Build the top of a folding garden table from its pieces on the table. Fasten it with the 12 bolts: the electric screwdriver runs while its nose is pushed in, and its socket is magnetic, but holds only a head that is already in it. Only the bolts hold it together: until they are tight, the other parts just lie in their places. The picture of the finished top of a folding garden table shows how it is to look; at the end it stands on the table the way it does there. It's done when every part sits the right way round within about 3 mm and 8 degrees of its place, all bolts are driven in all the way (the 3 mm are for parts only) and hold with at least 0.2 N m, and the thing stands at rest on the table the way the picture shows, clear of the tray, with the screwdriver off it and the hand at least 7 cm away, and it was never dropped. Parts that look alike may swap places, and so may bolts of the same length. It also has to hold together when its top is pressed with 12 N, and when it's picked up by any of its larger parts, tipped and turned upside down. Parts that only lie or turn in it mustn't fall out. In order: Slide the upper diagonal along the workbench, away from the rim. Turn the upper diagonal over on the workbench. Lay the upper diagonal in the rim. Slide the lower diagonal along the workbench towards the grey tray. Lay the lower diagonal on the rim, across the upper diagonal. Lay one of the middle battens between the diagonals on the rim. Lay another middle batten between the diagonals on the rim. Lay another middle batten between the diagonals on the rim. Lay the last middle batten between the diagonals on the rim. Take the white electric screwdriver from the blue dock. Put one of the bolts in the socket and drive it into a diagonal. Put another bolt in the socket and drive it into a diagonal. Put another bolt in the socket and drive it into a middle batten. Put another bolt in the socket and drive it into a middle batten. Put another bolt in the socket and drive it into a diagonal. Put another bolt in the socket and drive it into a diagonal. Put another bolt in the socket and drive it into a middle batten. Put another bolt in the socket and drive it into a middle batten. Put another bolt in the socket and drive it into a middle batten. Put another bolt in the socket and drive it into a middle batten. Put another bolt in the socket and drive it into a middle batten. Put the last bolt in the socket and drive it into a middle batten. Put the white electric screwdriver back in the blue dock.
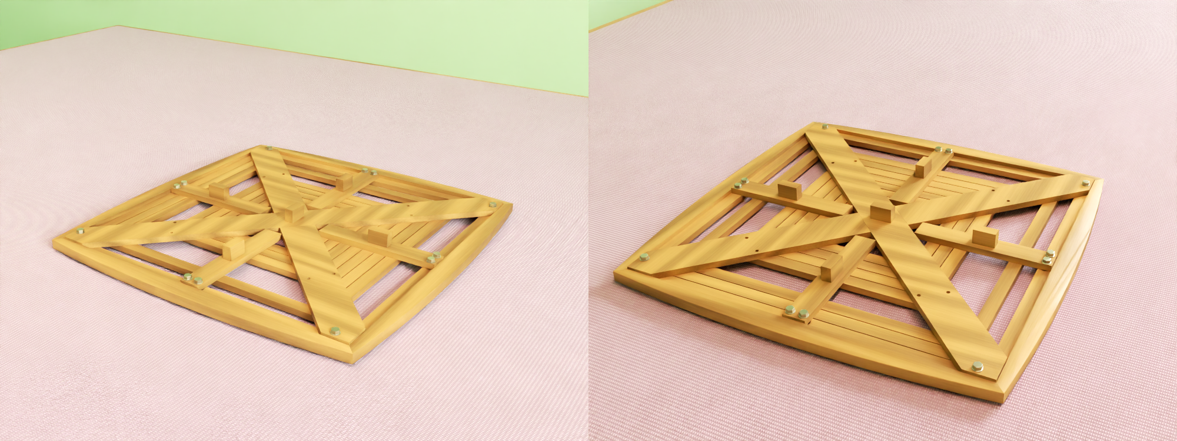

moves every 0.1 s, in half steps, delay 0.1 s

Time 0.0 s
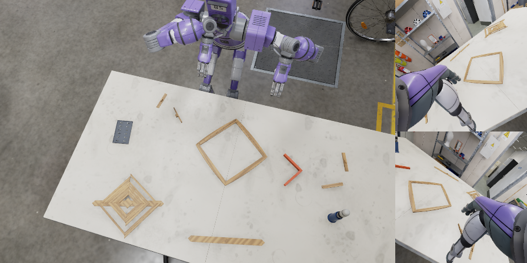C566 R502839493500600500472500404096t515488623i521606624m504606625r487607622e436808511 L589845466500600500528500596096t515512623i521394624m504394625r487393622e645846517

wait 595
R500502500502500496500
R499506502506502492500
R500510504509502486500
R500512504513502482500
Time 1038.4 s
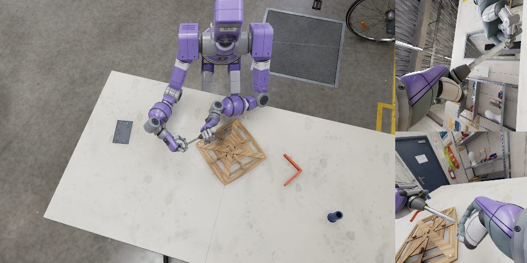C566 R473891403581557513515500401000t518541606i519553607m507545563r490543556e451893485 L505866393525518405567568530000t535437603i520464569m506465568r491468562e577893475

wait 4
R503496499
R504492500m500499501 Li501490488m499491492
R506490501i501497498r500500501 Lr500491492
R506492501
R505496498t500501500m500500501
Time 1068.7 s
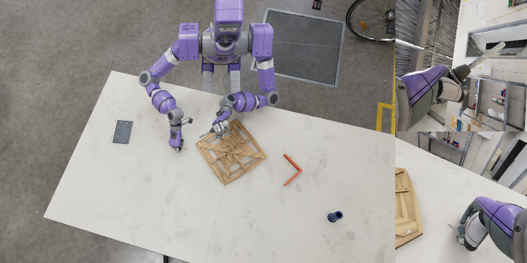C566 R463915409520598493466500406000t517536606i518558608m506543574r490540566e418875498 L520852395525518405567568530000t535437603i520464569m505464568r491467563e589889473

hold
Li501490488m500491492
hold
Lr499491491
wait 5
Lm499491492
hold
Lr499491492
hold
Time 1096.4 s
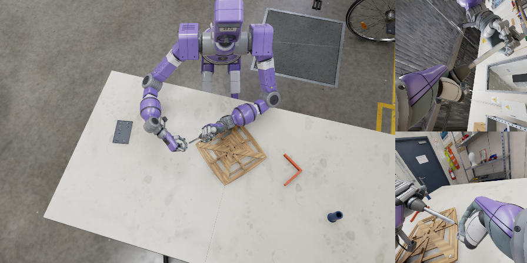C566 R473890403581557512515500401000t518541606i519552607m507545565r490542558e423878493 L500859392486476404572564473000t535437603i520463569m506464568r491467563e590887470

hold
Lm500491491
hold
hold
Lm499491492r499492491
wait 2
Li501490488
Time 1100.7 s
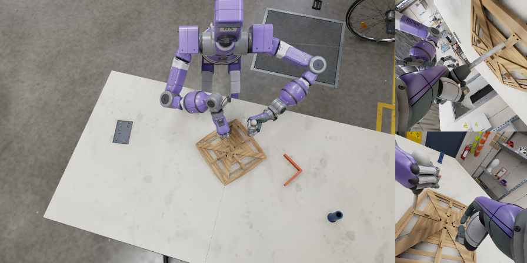C566 R524885417501600499532499405000t518536606i518558608m507544574r490540566e453872462 L558877407473505404596495472000t535437603i520463569m505464568r491467563e645848495

hold
Li501490488
hold
hold
Lm501491492
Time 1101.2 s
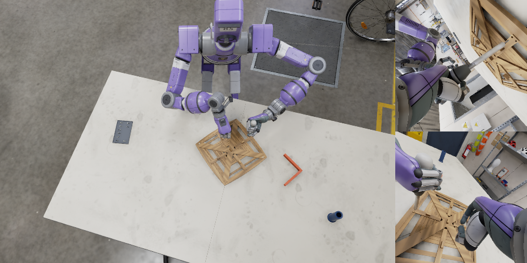C566 R524885417500600500533500406000t518536606i518558608m507544574r490540566e453872462 L558877407473505404596495472000t535437603i520463569m506464569r491467563e645848495

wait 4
Lr499492491
hold
Lm500492491
hold
hold
Lm499491492
hold
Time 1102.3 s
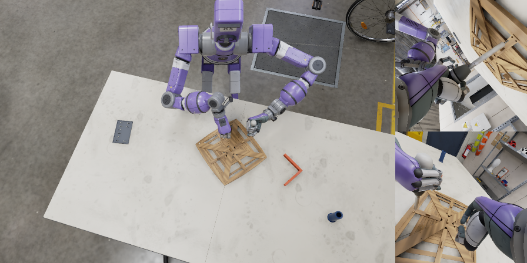C566 R524885417500600500533500406000t518536606i518558608m507544574r490540566e453872462 L558877407473505404596495472000t535437603i520463569m505465568r490467563e645848495

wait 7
Li502491488m500491491r500491491
hold
hold
hold
hold
Lm501491492
hold
hold
hold
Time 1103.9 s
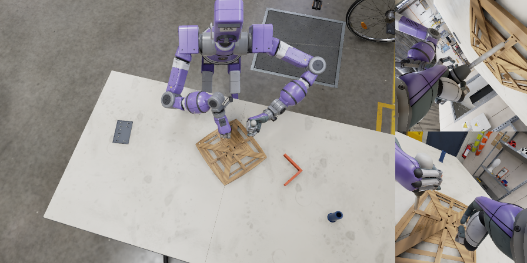C566 R524885417500600500533500406000t518536606i518558608m507544574r490540566e453872462 L558877407473505404596495472000t536437603i520463569m506464568r491467563e645848495

hold
hold
Li501490488m499491492
hold
Lr499491491
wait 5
Lr499491492
Li501490488m500492491
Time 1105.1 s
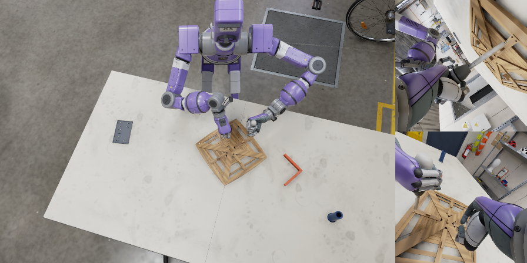C566 R524885417500600500533500406000t518536606i518558608m507544574r490540566e453872462 L558877407473505404596495472000t535437603i520463569m505464569r491467563e645848495

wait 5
Lr499492491
hold
hold
Lm500491492
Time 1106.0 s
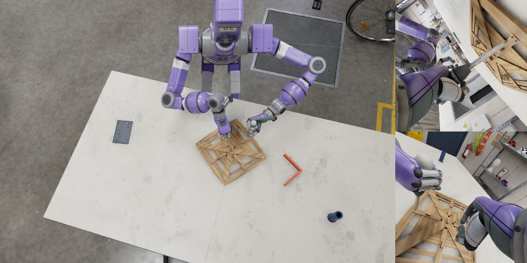C566 R524885417500600500533500406000t518536606i518558608m507544574r490540566e453872462 L558877407473505404596495472000t535437603i520463569m505465568r491467563e645848495

hold
hold
hold
hold
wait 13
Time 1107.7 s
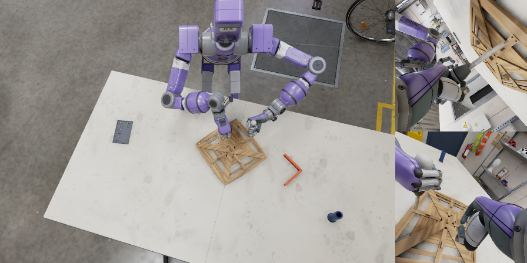C566 R524885417500600500533500406000t518536606i518558608m507544574r490540566e453872462 L558877407473505404596495472000t535437603i520463569m505464568r491467563e645848495

hold
hold
Li501491487
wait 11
Li501490488
hold
hold
hold
Lr500491492
hold
hold
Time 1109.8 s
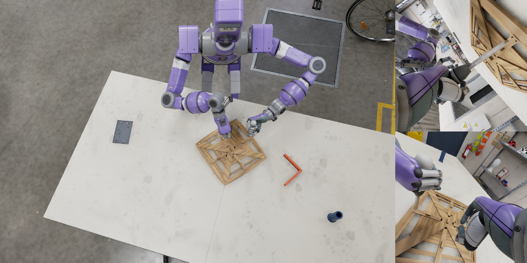C566 R524885417500600500533500406000t518536606i518558608m507544574r490540566e453872462 L558877407473505404596495472000t535437603i520463569m505464569r491467563e645848495

hold
hold
hold
hold
hold
Lr499492491
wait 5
Lm501492491
hold
hold
hold
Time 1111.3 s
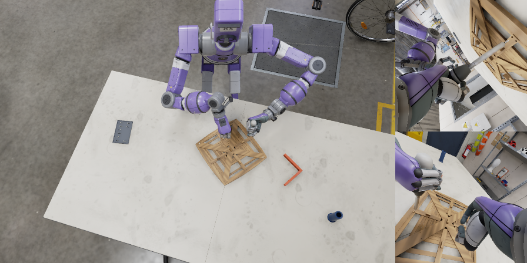C566 R524885417500600500533500406000t518536606i518558608m507544574r490540566e453872462 L558877407473505404596495472000t535437603i520463569m506465568r491467563e645848495

hold
Lm500491492
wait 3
Lm499491491
L500502500
L499506502
L499510502
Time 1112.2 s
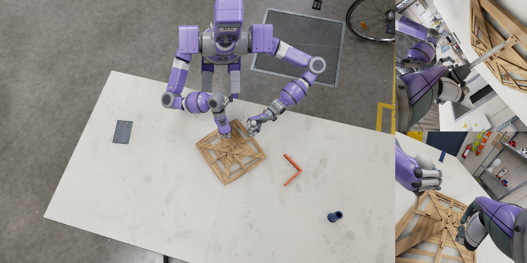C566 R524885417500600500533500406000t518536606i518558608m507544574r490540566e453872462 L558877407473505404596495472000t535437603i520463569m505465568r491467563e645848495

L501510503
L501510503m500491492
L501510503
L500508500
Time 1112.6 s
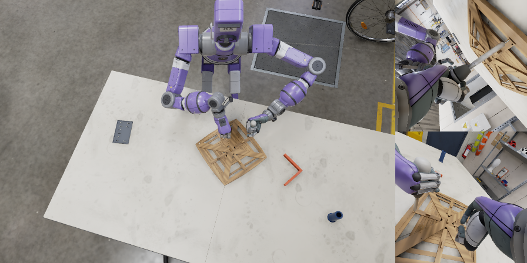C566 R524885417500600500533500406000t518536606i518558608m507544574r490540566e453872462 L558880407473504404596495472000t535437603i520463569m505465568r491467563e645849495

L498506499i502491488
L497506501
L499506502
L500500500
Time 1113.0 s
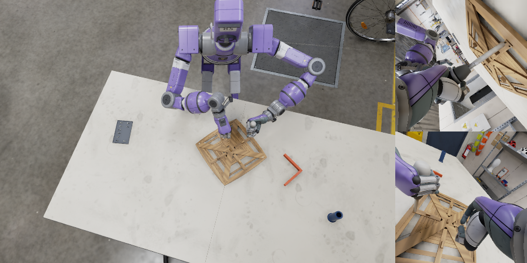C566 R524885417500600500533500406000t518536606i518558608m507544574r490540566e453872462 L558881407473504404596495472000t535437603i520463569m505465568r491467563e645849495

hold
L500498500
hold
hold
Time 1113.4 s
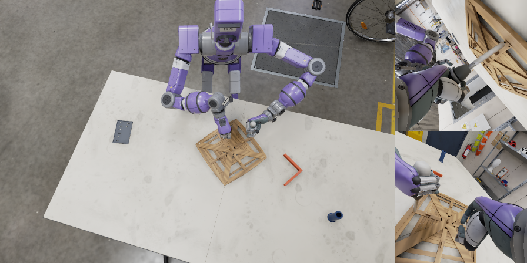C566 R524885417500600500533500406000t518536606i518558608m507544574r490540566e453872462 L558881407473505404596495472000t536437603i520463569m505465568r491467563e645849495

L500498500
hold
Li501490488
hold
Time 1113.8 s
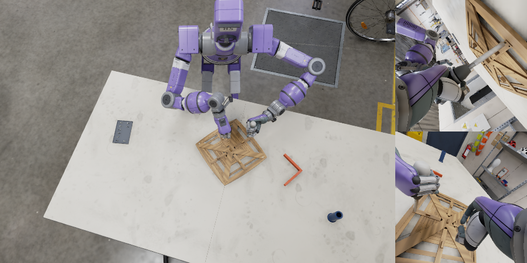C566 R524885417500600500533500406000t518536606i518558608m507544574r490540566e453872462 L558881407473505404596495472000t536437603i520463569m505465568r491467563e645849495

Lr499491492
hold
hold
hold
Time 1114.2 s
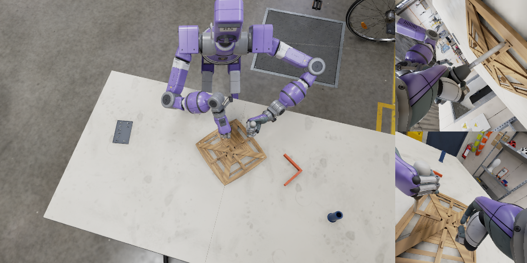C566 R524885417500600500533500406000t518536606i518558608m507544574r490540566e453872462 L558881407473505404596495472000t535437603i520463569m505464569r491467563e645849495

hold
hold
hold
Lm501492491
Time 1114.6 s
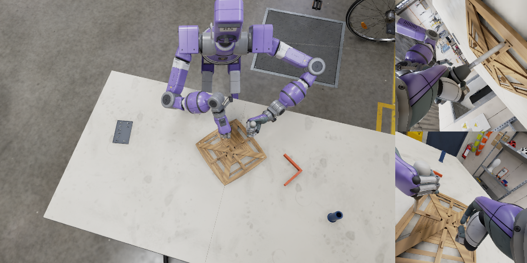C566 R524885417500600500533500406000t518536606i518558608m507544574r490540566e453872462 L558881407473505404596495472000t535437603i520463569m505464569r491467563e645849495

hold
hold
hold
hold
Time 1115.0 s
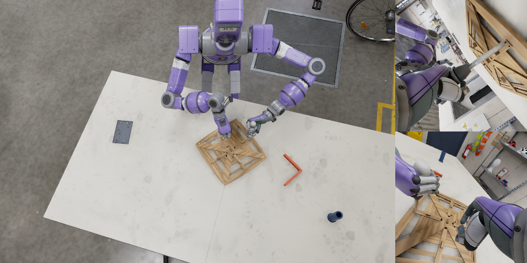C566 R524885417500600500533500406000t518536606i518558608m507544574r490540566e453872462 L558881407473505404596495472000t535437603i520463569m506465568r491467563e645849495

Lr499492491
Lm500491492
hold
Lm499491492
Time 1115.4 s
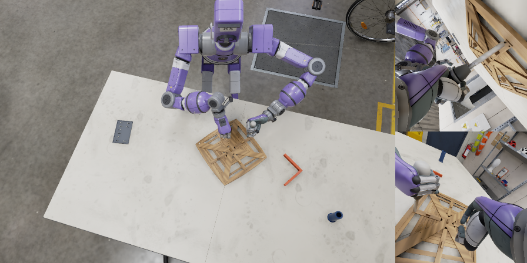C566 R524885417500600500533500406000t518536606i518558608m507544574r490540566e453872462 L558881407473505404596495472000t535437603i520463569m506465568r491467563e645849495

hold
Li501490488
hold
hold
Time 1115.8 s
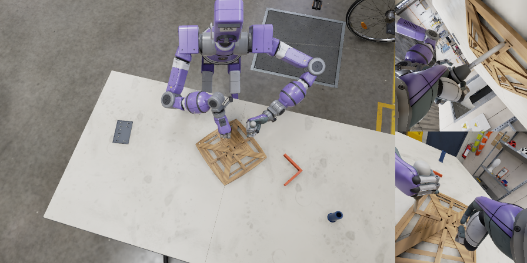C566 R524885417500600500533500406000t518536606i518558608m507544574r490540566e453872462 L558881407473505404596495472000t535437603i520463569m505464568r491467563e645849495

hold
hold
hold
Lr500491491
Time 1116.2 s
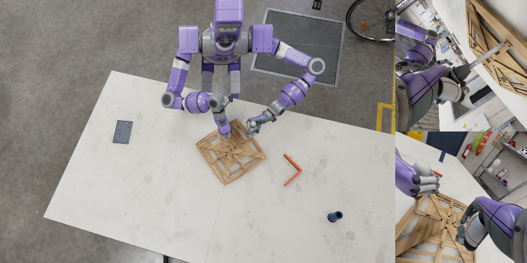C566 R524885417500600500533500406000t518536606i518558608m507544574r490540566e453872462 L558881407473505404596495472000t535437603i520463569m505464568r491467563e645849495

hold
hold
hold
hold
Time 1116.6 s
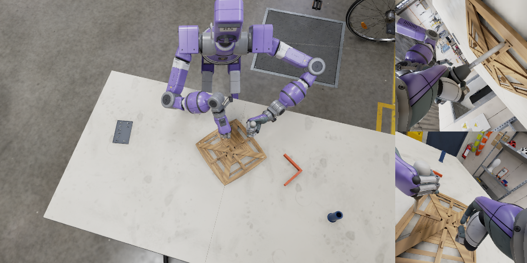C566 R524885417500600500533500406000t518536606i518558608m507544574r490540566e453872462 L558881407473505404596495472000t535437603i520463569m505464568r491467563e645849495

hold
hold
Lm501492491
hold
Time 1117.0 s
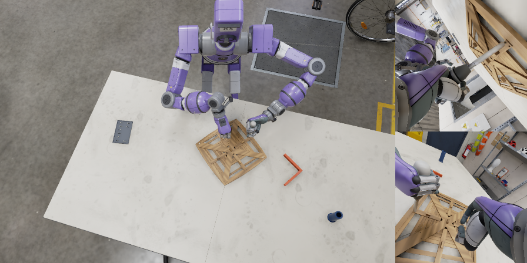C566 R524885417500600500533500406000t518536606i518558608m507544574r490540566e453872462 L558881407473505404596495472000t535437603i520463569m505464568r491467563e645849495

hold
hold
hold
Lm500491492r499491491
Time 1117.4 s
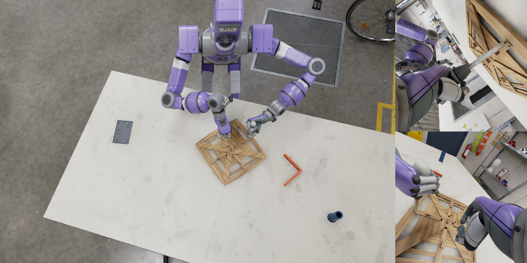C566 R524885417500600500533500406000t518536606i518558608m507544574r490540566e453872462 L558881407473505404596495472000t535437603i520463569m506465568r491467563e645849495

hold
hold
Li501491487
Lm499491492
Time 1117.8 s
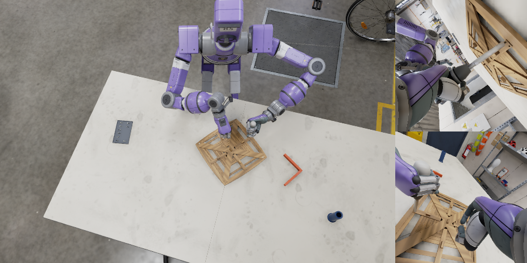C566 R524885417500600500533500406000t518536606i518558608m507544574r490540566e453872462 L558881407473505404596495472000t535437603i520463569m506464568r491467563e645849495

hold
hold
hold
hold
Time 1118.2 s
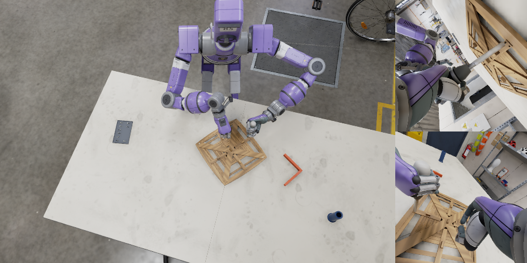C566 R524885417500600500533500406000t518536606i518558608m507544574r490540566e453872462 L558881407473505404596495472000t535437603i520463569m505464568r491467563e645849495

hold
hold
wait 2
Lr499491492
hold
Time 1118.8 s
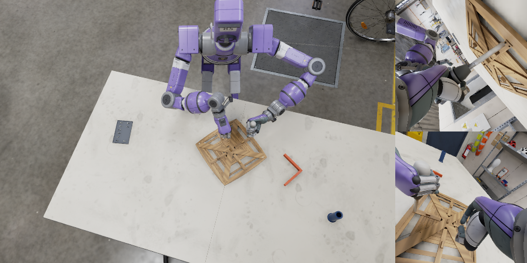C566 R524885417500600500533500406000t518536606i518558608m507544574r490540566e453872462 L558881407473505404596495472000t535437603i520463569m505464568r491467563e645849495

hold
Lm500492491
Li501490488
hold
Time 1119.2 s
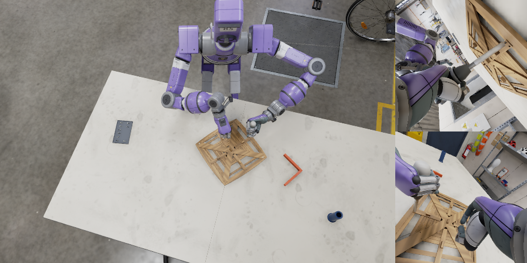C566 R524885417500600500533500406000t518536606i518558608m507544574r490540566e453872462 L558881407473505404596495472000t535437603i520463569m505464568r491467563e645849495

Lm501491491r499492491
hold
L502500501
hold
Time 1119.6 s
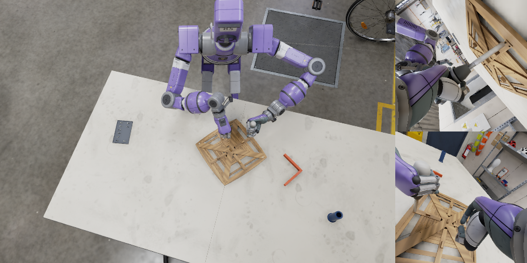C566 R524885417500600500533500406000t518536606i518558608m507544574r490540566e453872462 L558881407473505404596495472000t535437603i520463569m506465568r491467563e645849495

L502500501m500491492
L499502502
hold
hold
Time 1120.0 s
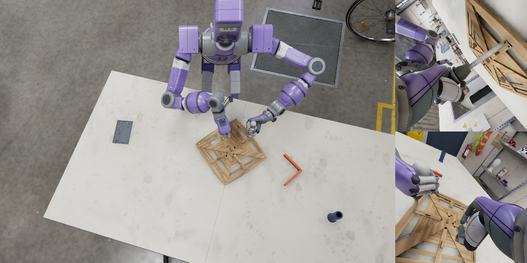C566 R524885417500600500533500406000t518536606i518558608m507544574r490540566e453872462 L558881408473504404596495472000t535437603i520463569m506465568r491467563e645849495

L500502500
hold
hold
hold
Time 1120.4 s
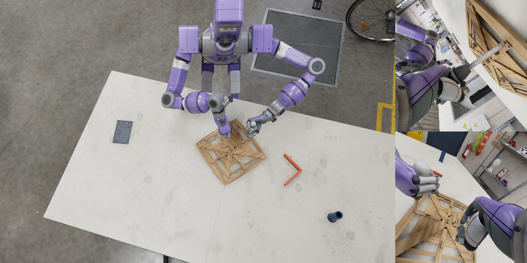C566 R524885417500600500533500406000t518536606i518558608m507544574r490540566e453872462 L558881407473505404596495472000t535437603i520463569m506465568r491467563e645849495

Lm499491492
hold
hold
hold
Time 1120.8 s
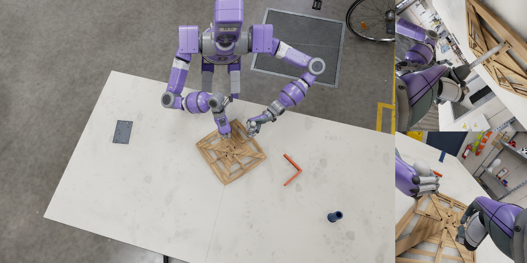C566 R524885417500600500533500406000t518536606i518558608m507544574r490540566e453872462 L558881407473505404596495472000t535437603i520463569m505464568r490467563e645849495

hold
hold
hold
Lm500491491
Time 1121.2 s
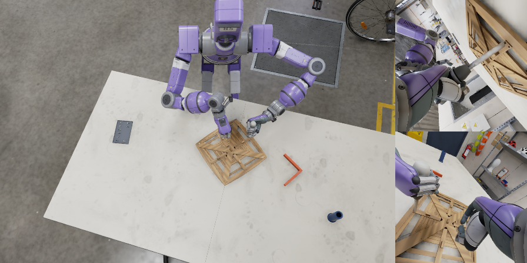C566 R524885417500600500533500406000t518536606i518558608m507544574r490540566e453872462 L558881407473505404596495472000t535437603i520463569m505464568r490467563e645849495

hold
hold
Lr500491492
Lm501491492
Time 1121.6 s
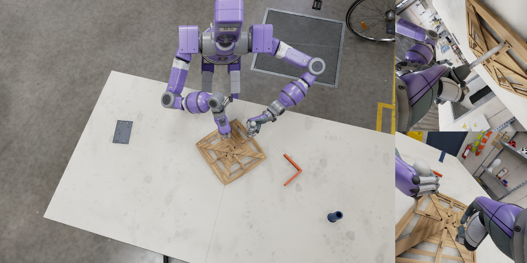C566 R524885417500600500533500406000t518536606i518558608m507544574r490540566e453872462 L558881407473505404596495472000t535437603i520463569m505465568r490467562e645849495

Li502491488
hold
hold
hold
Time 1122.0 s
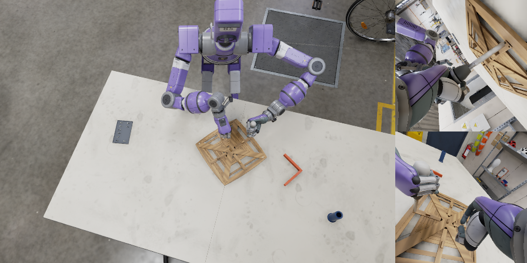C566 R524885417500600500533500406000t518536606i518558608m507544574r490540566e453872462 L558881407473505404596495472000t535437603i520463569m506464569r491467563e645849495

hold
hold
hold
hold
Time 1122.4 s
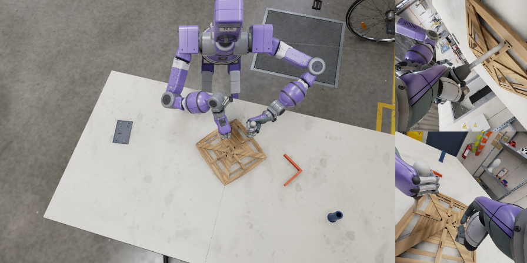C566 R524885417500600500533500406000t518536606i518558608m507544574r490540566e453872462 L558881407473505404596495472000t535437603i520463569m506464569r491467563e645849495

Lm500492491
hold
hold
hold
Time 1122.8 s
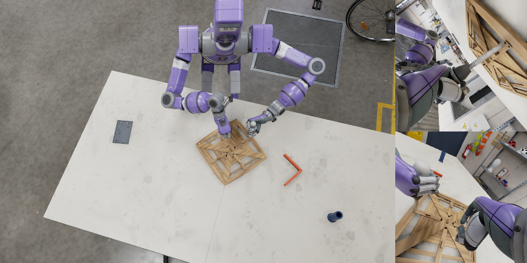C566 R524885417500600500533500406000t518536606i518558608m507544574r490540566e453872462 L558881407473505404596495472000t535437603i520463569m506465568r491467563e645849495

Li501490488m499491492
Lr499492491
hold
hold
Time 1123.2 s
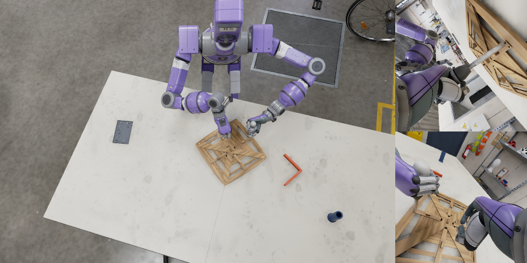C566 R524885417500600500533500406000t518536606i518558608m507544574r490540566e453872462 L558881407473505404596495472000t535437603i520463569m505464568r491467563e645849495

hold
hold
hold
hold
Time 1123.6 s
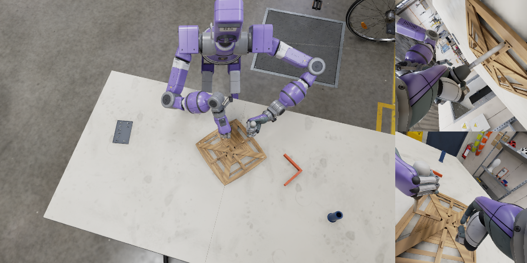C566 R524885417500600500533500406000t518536606i518558608m507544574r490540566e453872462 L558881407473505404596495472000t535437603i520463569m505464568r491467563e645849495

Lm500491491
hold
hold
hold
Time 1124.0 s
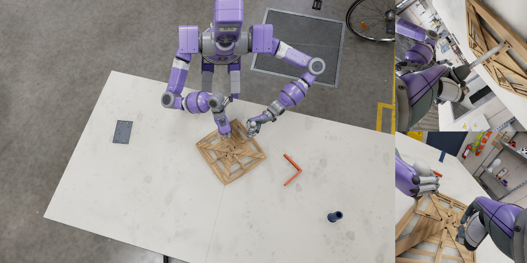C566 R524885417500600500533500406000t518536606i518558608m507544574r490540566e453872462 L558881407473505404596495472000t535437603i520463569m505465568r491467562e645849495

Lm501491492
hold
hold
hold
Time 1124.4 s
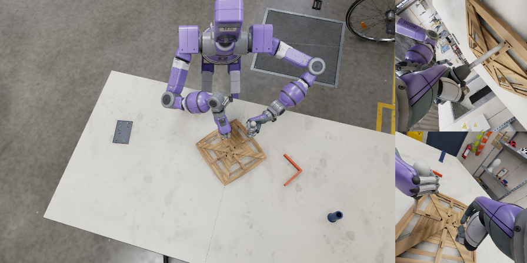C566 R524885417500600500533500406000t518536606i518558608m507544574r490540566e453872462 L558881407473505404596495472000t535437603i520463569m506465568r491467562e645849495

hold
hold
hold
Lm500491491r499491492
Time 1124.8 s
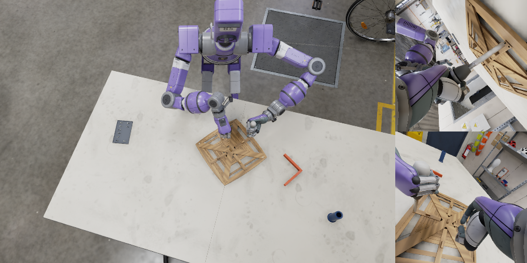C566 R524885417500600500533500406000t518536606i518558608m507544574r490540566e453872462 L558881407473505404596495472000t535437603i520463569m506464568r491467562e645849495

hold
hold
hold
hold
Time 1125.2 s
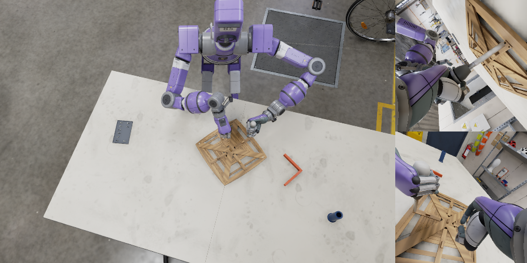C566 R524885417500600500533500406000t518536606i518558608m507544574r490540566e453872462 L558881407473505404596495472000t535437603i520463569m506465568r491467563e645849495

Li501491487m499491491
hold
hold
hold
